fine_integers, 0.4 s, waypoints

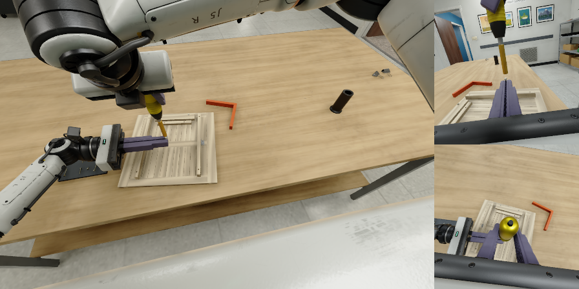R 480 64 265, 58 -2 -81, -3 -100 0, 32. L 479 74 109, 0 -99 -10, -100 0 0, 2. Base. Head -12 55. Camera 141 -15 539, 56 -12 -82, -21 -98 0
48010,6364,26475,29822,-420,9624,3244,47922,7416,10922,12852,-12874,11582,167,0,0,0,-2095,9589

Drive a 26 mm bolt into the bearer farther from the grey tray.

48105,6267,25872,29824,-375,9647,0,47907,7429,10930,12852,-12876,11582,0,0,2,0,-2088,9588
